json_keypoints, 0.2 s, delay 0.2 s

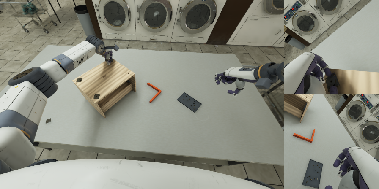R 479 -330 303, 0 0 -100, 82 58 0, 27, tips 16 18 106, 16 76 108, 6 44 74, -10 40 66, -21 39 60. L 761 284 192, 2 3 -100, -100 -1 -2, 13, tips 17 -28 106, 17 -66 108, 6 -44 67, -10 -42 59, -22 -40 54. Base. Camera 123 6 713, 58 5 -81, 9 -100 0
{"right": {"points": [479.4, -330.7, 423.1, 460.2, -343.8, 303.1, 498.7, -316.7, 303.2], "thumb": [15.9, 17.8, 106.4], "index": [16.1, 75.9, 107.5], "middle": [6.2, 43.8, 73.8], "ring": [-9.7, 39.9, 65.7], "little": [-21.2, 39.1, 59.6]}, "left": {"points": [758.5, 280.4, 311.8, 744.6, 283.5, 191.6, 777.2, 284.0, 192.2], "thumb": [17.1, -27.6, 106.5], "index": [17.3, -66.1, 108.0], "middle": [6.1, -44.4, 66.7], "ring": [-10.3, -41.6, 59.2], "little": [-21.8, -40.4, 53.6]}, "base": [0.0, 0.0, 0.000]}

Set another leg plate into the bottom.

{"right": {"points": [479.3, -330.4, 423.1, 459.9, -343.7, 303.1, 498.8, -316.3, 303.2], "thumb": [15.9, 17.8, 106.3], "index": [15.9, 75.9, 107.5], "middle": [6.2, 43.8, 73.9], "ring": [-9.8, 40.2, 66.3], "little": [-20.7, 39.0, 58.8]}, "left": {"points": [758.3, 280.9, 309.6, 750.8, 284.1, 189.5, 770.8, 284.3, 189.9], "thumb": [17.9, -30.6, 105.4], "index": [17.3, -63.0, 105.8], "middle": [6.2, -44.4, 66.1], "ring": [-10.4, -41.8, 58.4], "little": [-21.6, -40.4, 53.7]}, "base": [0.0, 0.2, 0.000]}
